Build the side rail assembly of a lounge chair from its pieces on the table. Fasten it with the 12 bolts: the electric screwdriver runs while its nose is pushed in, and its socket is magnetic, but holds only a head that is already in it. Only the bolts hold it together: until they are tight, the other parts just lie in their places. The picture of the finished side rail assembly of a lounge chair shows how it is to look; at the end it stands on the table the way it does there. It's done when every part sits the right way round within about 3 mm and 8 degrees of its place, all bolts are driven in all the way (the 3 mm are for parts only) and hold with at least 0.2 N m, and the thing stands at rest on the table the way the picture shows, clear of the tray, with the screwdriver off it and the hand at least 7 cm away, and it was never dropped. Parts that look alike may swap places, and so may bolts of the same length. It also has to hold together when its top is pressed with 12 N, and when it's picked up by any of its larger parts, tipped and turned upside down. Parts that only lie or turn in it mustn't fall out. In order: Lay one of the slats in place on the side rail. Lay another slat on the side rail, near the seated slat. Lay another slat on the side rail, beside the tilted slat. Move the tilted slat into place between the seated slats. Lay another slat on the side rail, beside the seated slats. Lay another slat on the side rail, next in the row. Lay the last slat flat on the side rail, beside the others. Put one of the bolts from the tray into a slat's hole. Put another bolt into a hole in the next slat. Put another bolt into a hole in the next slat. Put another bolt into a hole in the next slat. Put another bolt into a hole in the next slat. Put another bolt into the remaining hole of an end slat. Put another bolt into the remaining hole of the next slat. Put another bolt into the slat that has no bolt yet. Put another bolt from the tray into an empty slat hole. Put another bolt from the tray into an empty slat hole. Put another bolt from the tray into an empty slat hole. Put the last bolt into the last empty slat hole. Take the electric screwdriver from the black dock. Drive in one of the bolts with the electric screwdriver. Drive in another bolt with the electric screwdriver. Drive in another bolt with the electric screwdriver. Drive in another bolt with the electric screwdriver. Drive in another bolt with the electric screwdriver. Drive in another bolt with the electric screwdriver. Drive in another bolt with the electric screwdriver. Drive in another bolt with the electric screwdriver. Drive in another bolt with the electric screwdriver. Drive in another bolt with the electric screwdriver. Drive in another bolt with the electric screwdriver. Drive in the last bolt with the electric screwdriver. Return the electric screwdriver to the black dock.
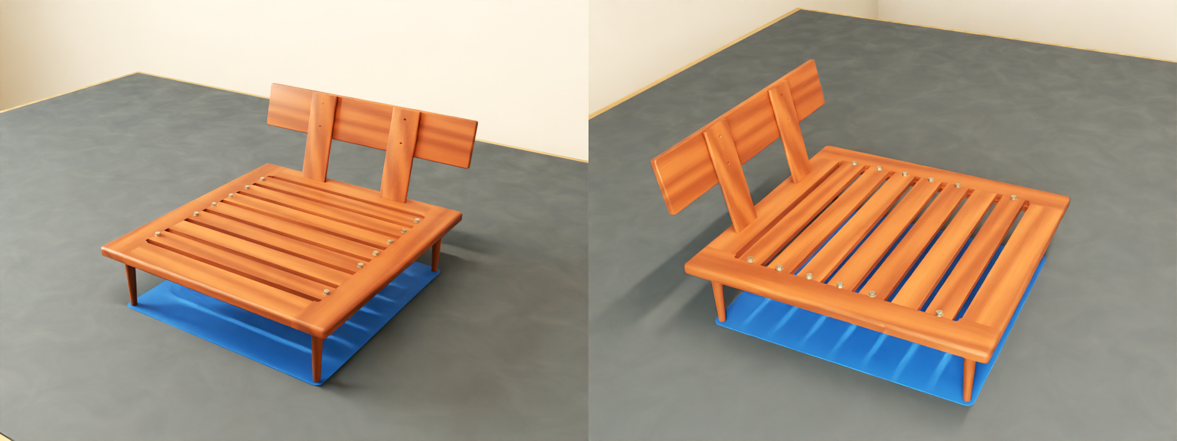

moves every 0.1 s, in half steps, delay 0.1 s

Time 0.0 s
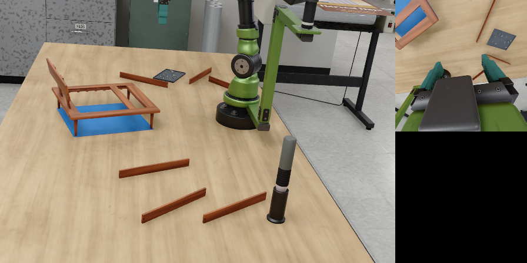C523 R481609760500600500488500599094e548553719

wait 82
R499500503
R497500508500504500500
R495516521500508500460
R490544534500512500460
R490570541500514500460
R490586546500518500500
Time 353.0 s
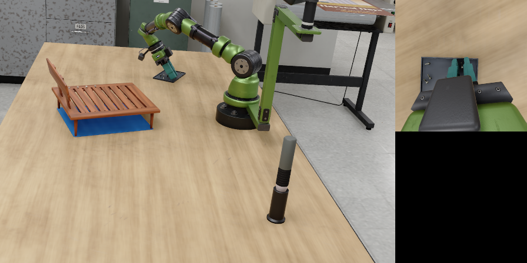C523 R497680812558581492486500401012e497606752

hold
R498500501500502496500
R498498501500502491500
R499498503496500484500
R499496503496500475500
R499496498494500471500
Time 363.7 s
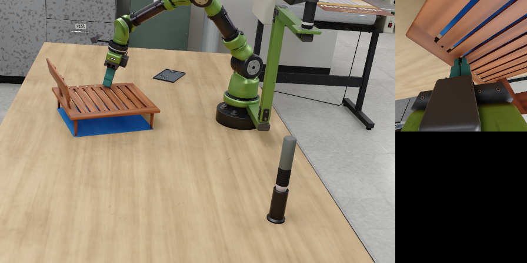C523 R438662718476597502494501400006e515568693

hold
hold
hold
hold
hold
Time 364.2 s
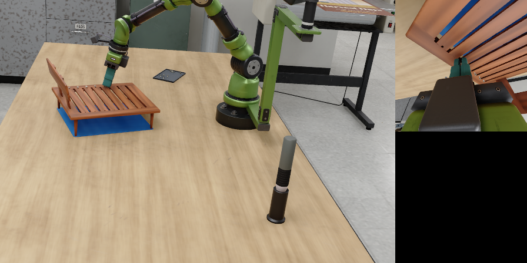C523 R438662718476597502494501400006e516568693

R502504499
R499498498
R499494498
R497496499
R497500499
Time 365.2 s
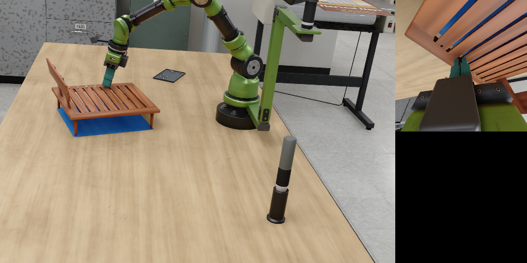C523 R438662718476597502494501400006e515568693

hold
hold
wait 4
R500502500
R502504499
hold
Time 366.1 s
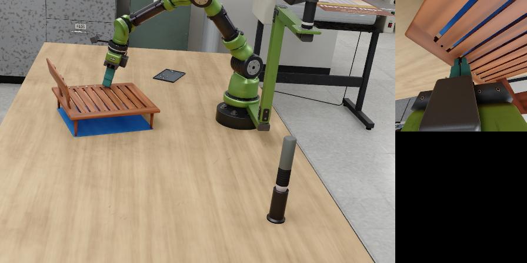C523 R438662718476597502494501400006e515568693

hold
hold
hold
hold
hold
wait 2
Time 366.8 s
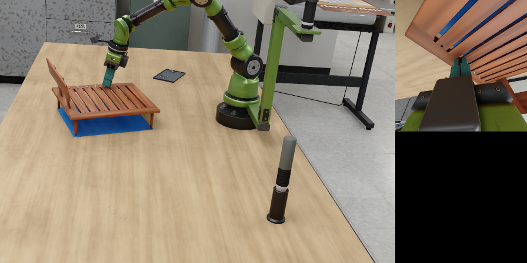C523 R438662718476597502494501400006e515568693

R500498500
R500496500
hold
hold
R499502498
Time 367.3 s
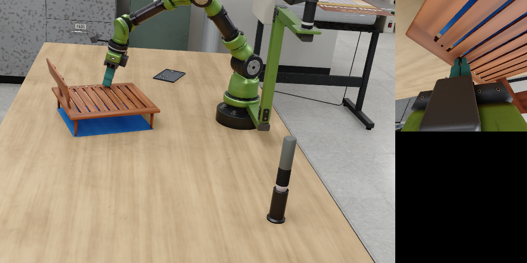C523 R438662718476597502494501400006e515568693

R501504497
R502504499
R502504499
R500502500
hold
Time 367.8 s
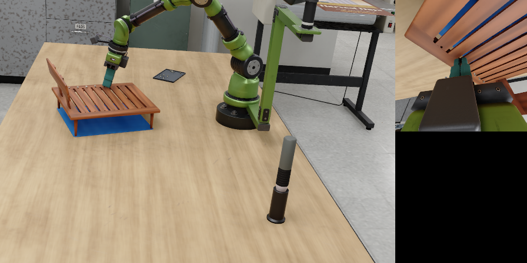C523 R438663717476597502494501400006e515568693

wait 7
R501502502
R501502502500500500515
R500502500500500500505
R500500500
hold
hold
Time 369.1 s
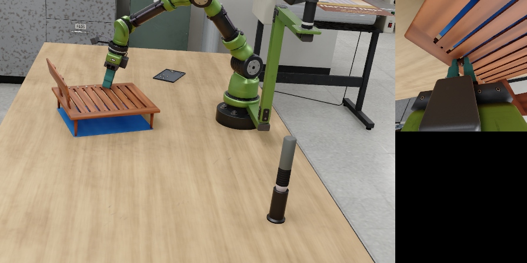C523 R438663718476597502494501400021e515569693

hold
hold
hold
hold
hold
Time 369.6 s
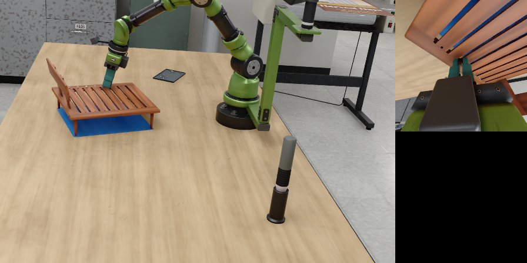C523 R438663718476597502494501400011e515569693

hold
hold
hold
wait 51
R500496500
R500484500
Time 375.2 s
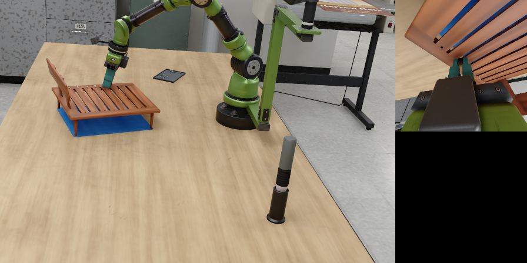C523 R438663718476597502494501400011e515568693

R502472504501506497500
R512466519498514492500
R522466538498522487504
R530472559497528486500
R535482569496530484500
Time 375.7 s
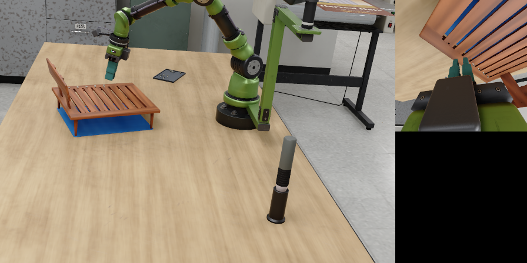C523 R442655723483598504482501402011e517567694

R536488571496532484500
R537492564495532485504
R537496564494532483504
R535498565492532484500
R534500563493532486497
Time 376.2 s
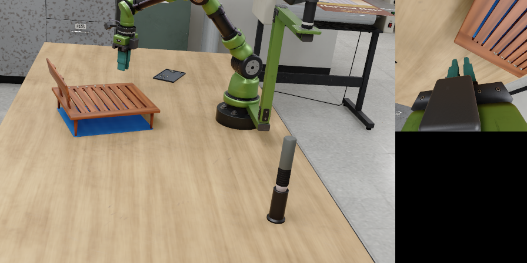C523 R452653742499600501453501412015e512569701

R534500563491530487500
R534502563491530487500
R532502562489532488500
R531500561489532488500
R531500561487530488500
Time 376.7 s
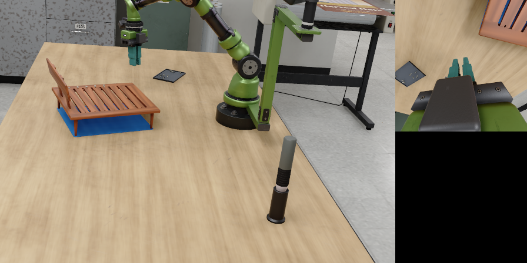C523 R461653759510599490429500429012e505574711

R530502559488530490500
R532504558488532490500
R532504558487532491500
R530504559485532492500
R528504560485530492500
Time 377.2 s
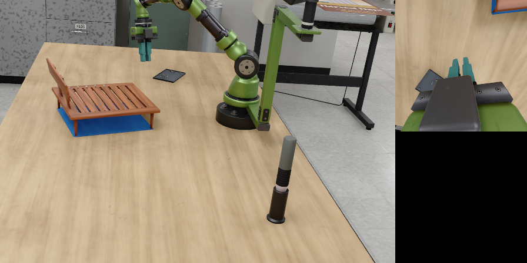C523 R470653775514596474412500453012e501580728

R529506561486530494500
R529506561485532497500
R526510561485532497500
R526514561485532497500
R526520563483530497500
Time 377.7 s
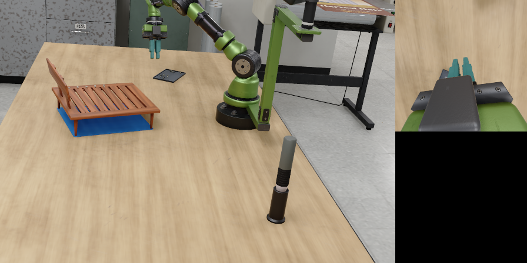C523 R478656792508590457402500481012e503590748

R526524563484530499500
R525528562485530501500
R523530549487526500500
R519530537489520501500
R510524524494514501500
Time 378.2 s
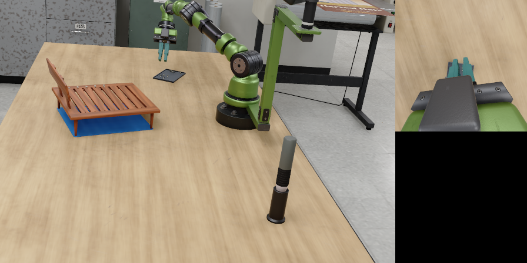C523 R484663807496583444400500508012e511604768

R505518513496510502500
R501510506
hold
hold
hold
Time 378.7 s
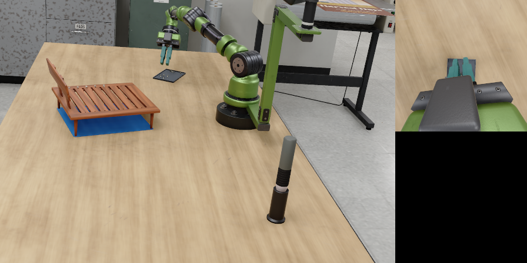C523 R485666810492581442401500514012e512607770

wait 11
R500506500
R499520498
R499536498499498498500
R500546500
R501546502500498500500
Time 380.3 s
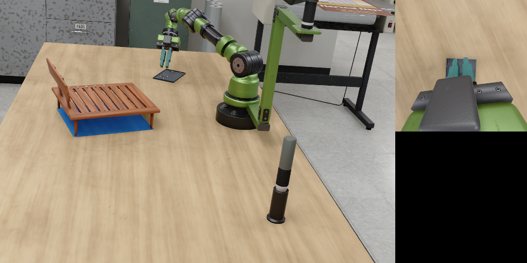C523 R485671809493581442401500513012e511611770

R500538500
R500526500
R500518500
R500512500
hold
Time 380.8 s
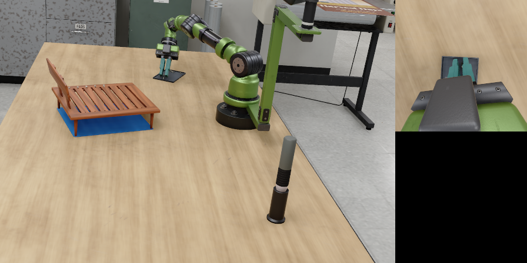C523 R485680810493581442401500512012e511614771

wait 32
R500500500500500500488
hold
hold
hold
hold
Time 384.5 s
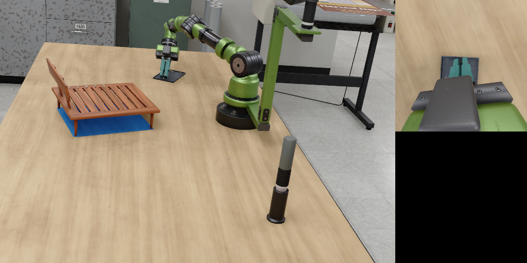C523 R485680810493581442401500512006e511614771

hold
R500498500
R500492500500504500500
R500486500500508500500
R500490500500514500500
R499498498500518500500
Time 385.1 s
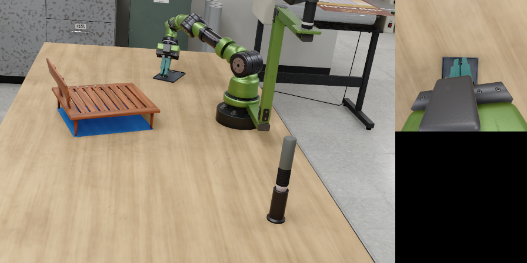C523 R485678810490581442402500518006e510612770

R496500497500526500500
R495500498500530500500
R495498498500532500500
R496498497500532500500
R496500497500530500500
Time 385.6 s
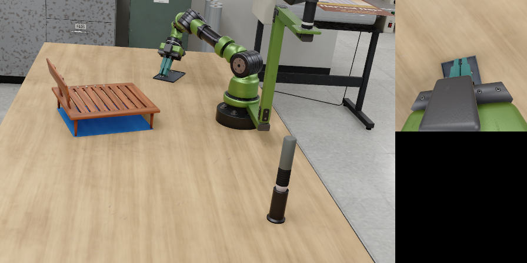C523 R484678809474581448410500544006e507608765

R496500497500524500500e481502480
R497500499500518500500
R499506498500514500500e485512488
R501512497500510500500
R499512498500506500500e489516492
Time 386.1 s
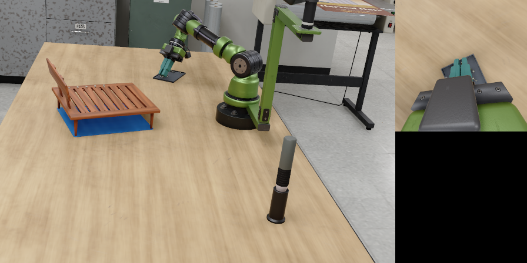C523 R484679808466581453419500559006e503609761

R500508500
hold
hold
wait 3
R500500500500502500514
R500500500500502500506
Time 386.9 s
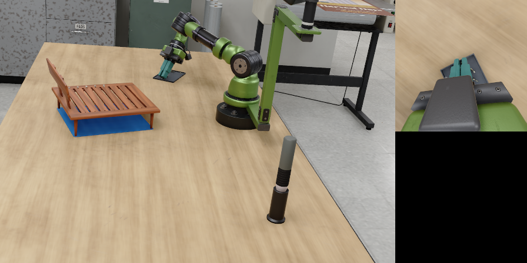C523 R484680808465581453420500560006e502611761

R500500500500500500500
hold
hold
R500500500496500502500
R499498498492498506500
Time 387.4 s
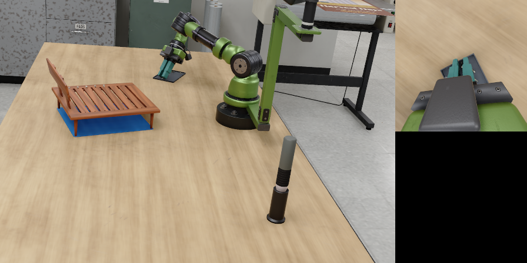C523 R484680808464580452420500560012e502611761

R500498500485498510500
R500496500479500515500
R501498502479500515500
R501500502480500514500
R500502500486500512500
